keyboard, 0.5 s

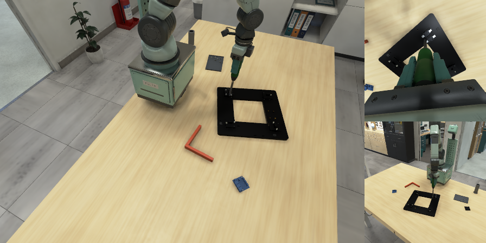R 235 547 722, 0 100 1, 54 0 84, 34. Camera 743, -1 79 61, 100 1 0

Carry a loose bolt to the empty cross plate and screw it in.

> f8 w1 x34
